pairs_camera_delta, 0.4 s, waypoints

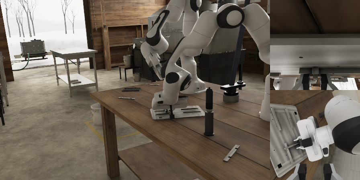R 164 -92 1565, 34 72 -60, -32 -51 -80, 28. L 199 120 1523, 4 65 76, -100 7 -1, 17. Camera 523, -6 -97 -24

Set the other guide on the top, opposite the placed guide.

R: position x=+0 y=+0 z=+0 | L: position x=-2 y=-22 z=-7
